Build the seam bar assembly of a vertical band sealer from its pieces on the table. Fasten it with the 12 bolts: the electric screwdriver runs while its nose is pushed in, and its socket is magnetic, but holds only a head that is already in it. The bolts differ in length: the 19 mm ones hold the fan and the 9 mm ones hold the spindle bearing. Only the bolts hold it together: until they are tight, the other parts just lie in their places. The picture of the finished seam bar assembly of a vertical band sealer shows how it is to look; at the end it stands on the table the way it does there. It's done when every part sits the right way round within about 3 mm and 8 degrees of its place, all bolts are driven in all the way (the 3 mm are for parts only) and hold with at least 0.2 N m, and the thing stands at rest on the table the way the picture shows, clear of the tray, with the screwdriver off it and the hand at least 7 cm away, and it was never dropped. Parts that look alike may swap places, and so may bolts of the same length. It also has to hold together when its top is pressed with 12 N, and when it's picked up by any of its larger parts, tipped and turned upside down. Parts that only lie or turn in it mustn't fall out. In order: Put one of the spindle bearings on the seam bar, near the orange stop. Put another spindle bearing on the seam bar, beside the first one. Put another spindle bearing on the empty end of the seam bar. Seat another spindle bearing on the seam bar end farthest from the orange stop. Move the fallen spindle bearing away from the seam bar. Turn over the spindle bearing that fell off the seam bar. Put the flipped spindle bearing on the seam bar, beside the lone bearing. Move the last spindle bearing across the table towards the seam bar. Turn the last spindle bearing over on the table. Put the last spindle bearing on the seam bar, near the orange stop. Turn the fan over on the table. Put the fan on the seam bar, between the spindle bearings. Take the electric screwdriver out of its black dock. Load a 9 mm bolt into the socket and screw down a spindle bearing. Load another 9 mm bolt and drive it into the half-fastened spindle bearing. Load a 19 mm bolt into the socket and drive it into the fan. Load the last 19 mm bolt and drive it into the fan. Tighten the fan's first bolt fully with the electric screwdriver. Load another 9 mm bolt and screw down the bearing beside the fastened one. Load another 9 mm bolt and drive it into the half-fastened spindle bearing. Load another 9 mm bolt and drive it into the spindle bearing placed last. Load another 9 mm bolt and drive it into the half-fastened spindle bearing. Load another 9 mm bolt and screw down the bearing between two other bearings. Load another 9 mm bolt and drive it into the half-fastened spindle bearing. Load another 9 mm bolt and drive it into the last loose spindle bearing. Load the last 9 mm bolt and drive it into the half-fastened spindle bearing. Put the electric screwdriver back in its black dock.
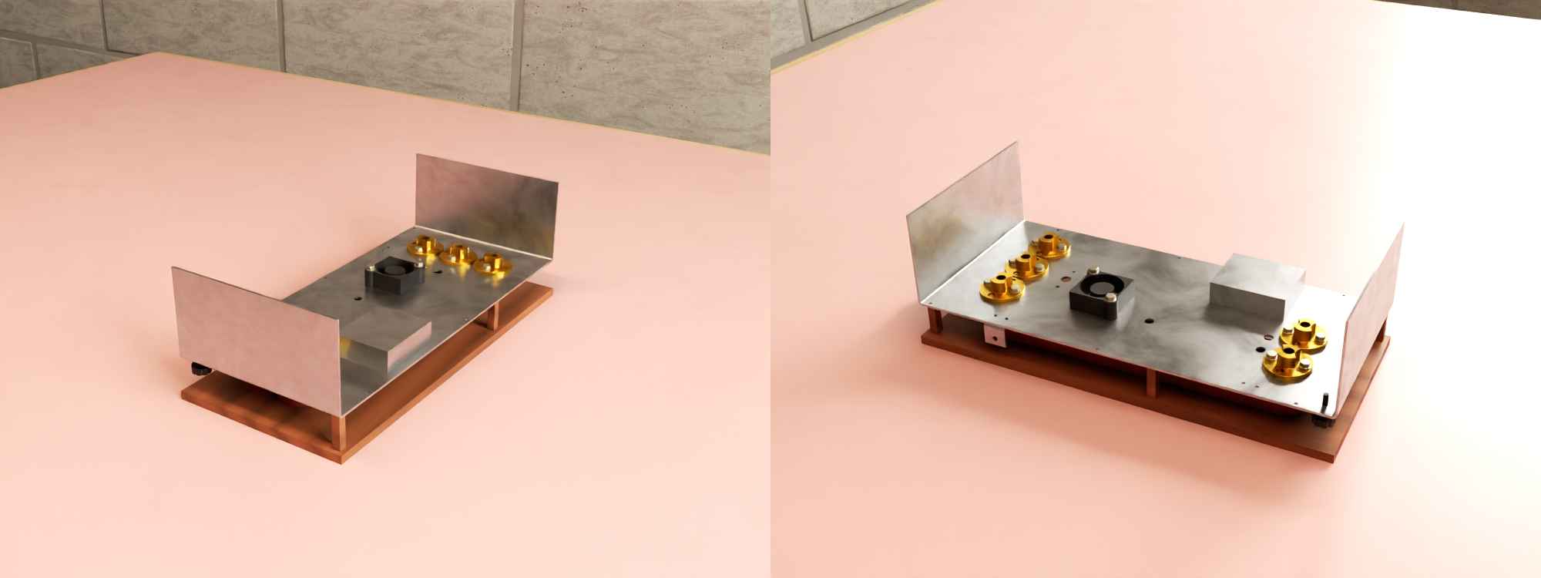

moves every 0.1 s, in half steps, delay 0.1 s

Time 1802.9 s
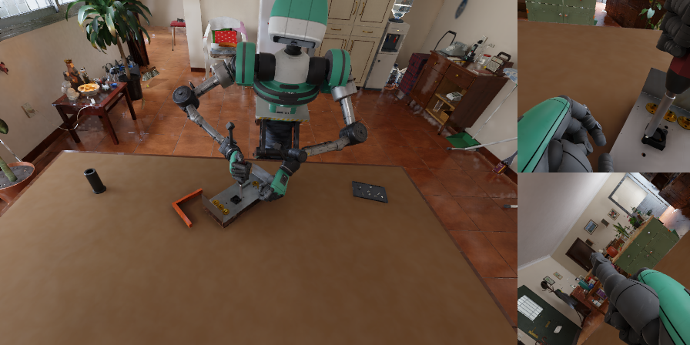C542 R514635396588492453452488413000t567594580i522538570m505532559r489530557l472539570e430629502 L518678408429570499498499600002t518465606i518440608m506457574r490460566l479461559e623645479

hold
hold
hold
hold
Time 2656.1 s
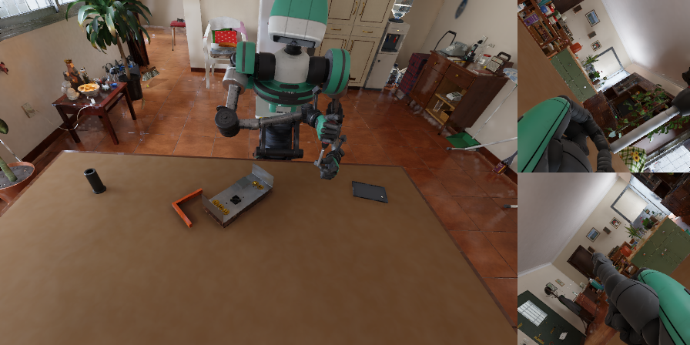C542 R589606420584491446445486417000t565595580i521536568m505532558r489529552l473535566e482632463 L574653427409479465463506593000t518461607i519449608m507455563r490457556l478458551e622661549

L503498502500512500500t500495497
L503498502500502500500
L499498502500492500500
L497500501500486500500
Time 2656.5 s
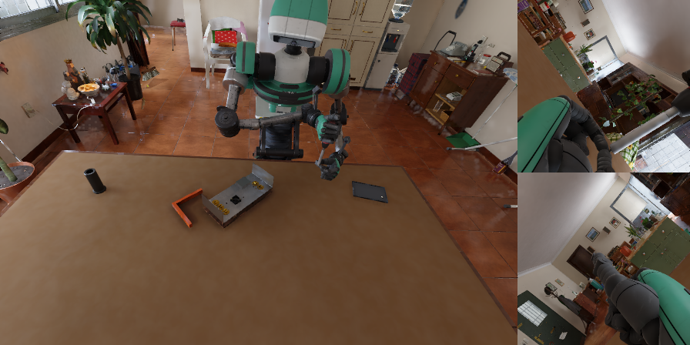C542 R589606420584491446445487417000t565595580i521536568m505532558r489529552l473535566e482632463 L574653427407479470468506595000t518461607i519449608m507455563r490457556l478458551e626661546

hold
hold
hold
hold
hold
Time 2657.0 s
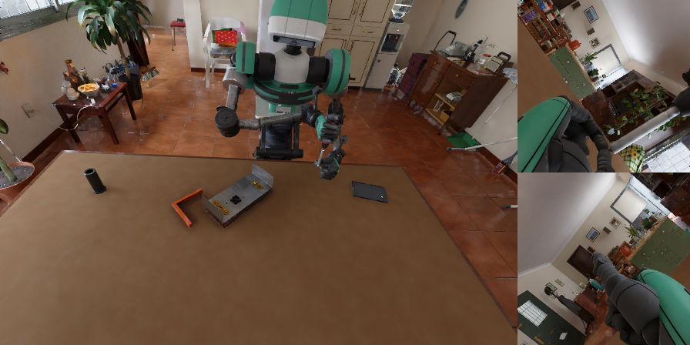C542 R589606420584491446445487417000t565595580i521536568m505532558r489529552l473535566e482632463 L574653427409479465463506593000t518461607i519449608m507455563r490457556l478458551e623661548

hold
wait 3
Li501504498
L498498499t500496498i501503498
Lt500497498m500500501r500500501l500500501
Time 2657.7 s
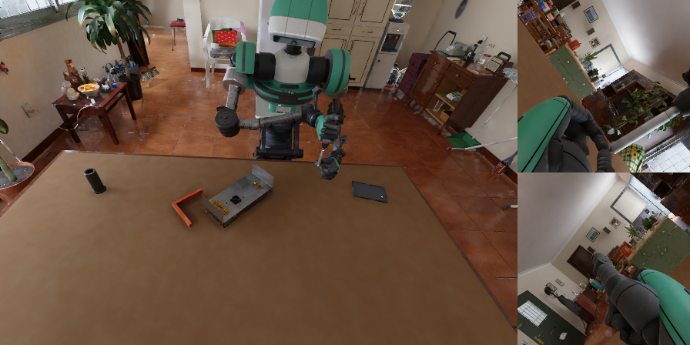C542 R589606420584491446445487417000t565595580i521536568m505532558r489529552l473535566e482632463 L574653427409479465463506593000t518461606i520449608m507455563r490457556l478458551e623661548

L500496500i500502499m500500503r500501502l501501502
L501496503t500498499m500500504r500501503l501501503
Lr500501503
Li500501499m500501503l500501502
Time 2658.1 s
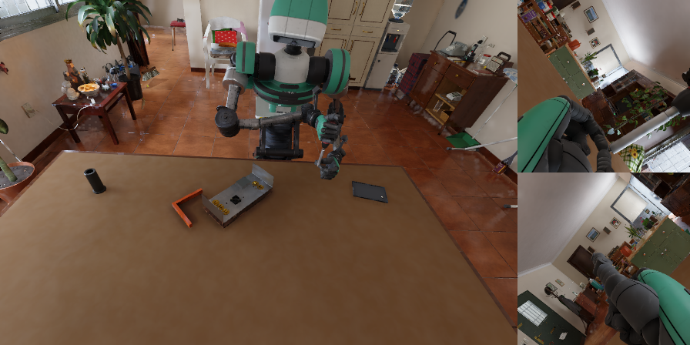C542 R589606420584491446445486417000t565595580i521536568m505532558r489529552l473535566e482632463 L574653427409479465463506593000t518461606i520449608m507456566r490458559l479459553e623661548

Lr500500502
Lt500499499m499500502l500500502
L500502500r500500502
L500504500m500500501
L500508500m500500501
L500510500
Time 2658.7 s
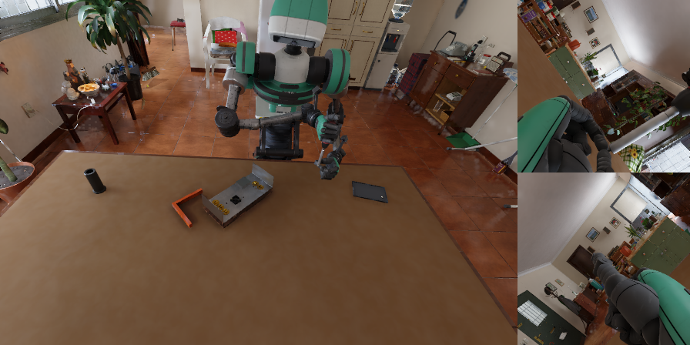C542 R589606420584491446445487417000t565595580i521536568m505532558r489529552l473535566e482632463 L574653427409479465463506593000t518461606i519449608m506456569r490459562l478460556e623661548

L500510500m500500501
L500508500l501501501
hold
L500502500
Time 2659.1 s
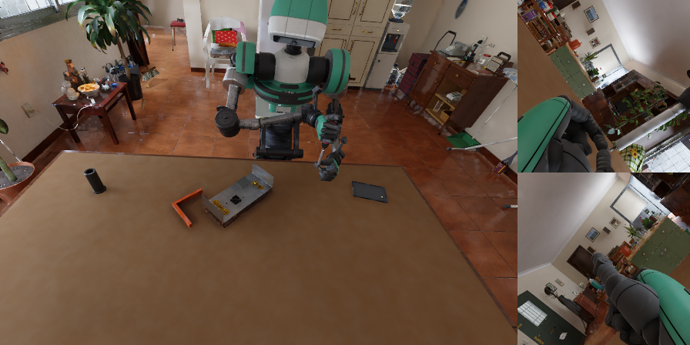C542 R589606420584491446445487417000t565595580i521536568m505532558r489529552l473535566e482632463 L574655427409479465463506593000t518461606i519449607m506456570r490459562l478460556e621662548

hold
hold
hold
hold
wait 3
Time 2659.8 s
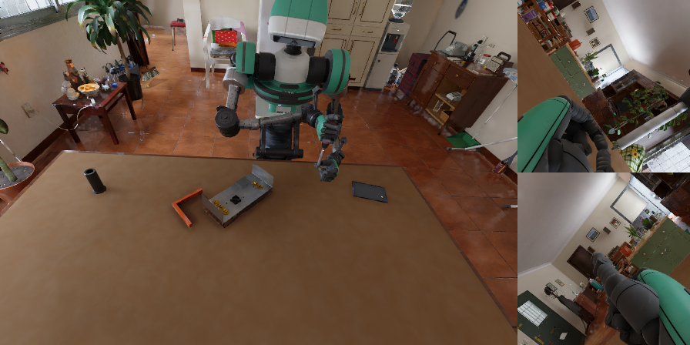C542 R589606420584491446445487417000t565595580i521536568m505532558r489529552l473535566e482632463 L574656427409479465463506593000t518461606i519449607m506456570r490459563l479461557e621662548

hold
hold
hold
hold
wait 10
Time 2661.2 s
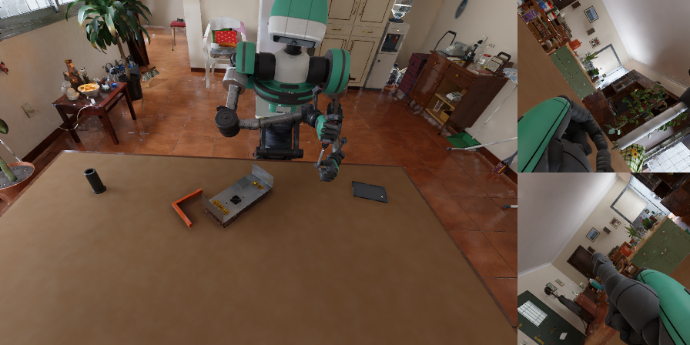C542 R589606420584491446445487417000t565595580i521536568m505532558r489529552l473535566e482632463 L574656427409479465463506593000t518461606i519449607m506456570r490459563l479461557e621662548

hold
hold
hold
hold
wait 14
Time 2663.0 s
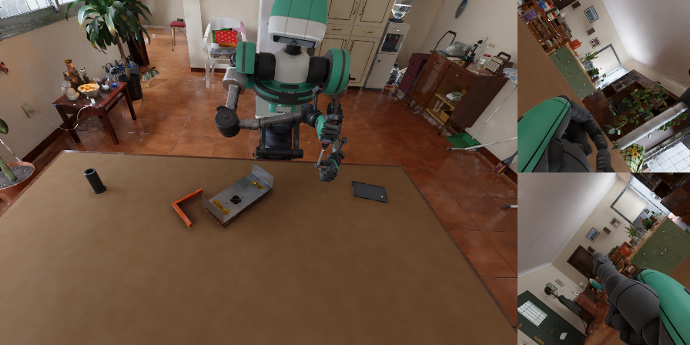C542 R589606420584491446445487417000t565595580i521536568m505532558r489529552l473535566e482632463 L574656427409479465463506593000t518461606i519449607m506456570r490459563l479461557e621662548

hold
hold
hold
hold
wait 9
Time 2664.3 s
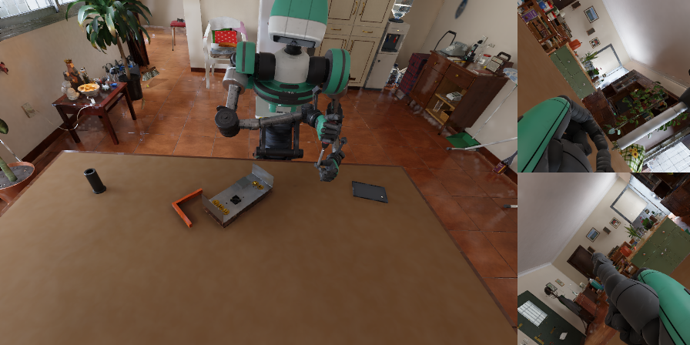C542 R589606420584491446445487417000t565595580i521536568m505532558r489529552l473535566e482632463 L574656427409479465463506593000t518461606i519449607m506456570r490459563l479461557e621662548

hold
hold
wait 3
Lm500500501r500501501
Lt500501500i499498500m500500502l500500501
